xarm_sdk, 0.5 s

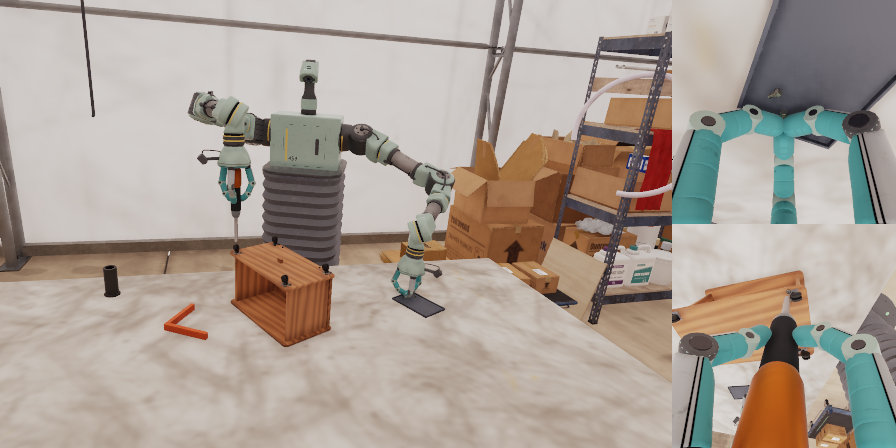R 629 -112 348, 6 4 -100, -100 -7 -6, 22, tips 0 -21 144, 16 8 144, -16 10 144. L 452 422 5, -3 -8 -100, 99 16 -4, 0, tips 0 7 133, 7 -4 133, -6 -4 132. Base. Camera 1869 270 705, -95 -7 -31, -9 99 6
right.set_servo_cartesian([629.2, -112.2, 348.4, -176.6, 2.1, -85.8])
right.set_gripper_position(132)
right.move_thumb(0.0, -20.7, 144.4)
right.move_index(15.8, 8.0, 144.0)
right.move_middle(-15.8, 10.2, 144.0)
left.set_servo_cartesian([451.9, 422.2, 4.6, -177.8, 4.5, 99.5])
left.set_gripper_position(0)
left.move_thumb(0.0, 7.4, 132.7)
left.move_index(7.0, -4.2, 132.8)
left.move_middle(-5.9, -3.5, 131.7)
base.move(0.0, 0.0, 0.0)

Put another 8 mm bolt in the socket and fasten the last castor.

right.set_servo_cartesian([611.6, -95.1, 363.4, -178.9, 9.2, -86.5])
right.set_gripper_position(46)
right.move_thumb(0.0, 7.5, 127.0)
right.move_index(-17.1, -10.3, 116.9)
right.move_middle(16.7, -9.5, 116.4)
left.set_servo_cartesian([452.7, 422.4, 13.8, -177.7, 4.5, 99.5])
left.move_thumb(0.0, 3.7, 130.2)
left.move_index(1.3, -0.6, 128.8)
left.move_middle(-2.1, -1.3, 129.3)
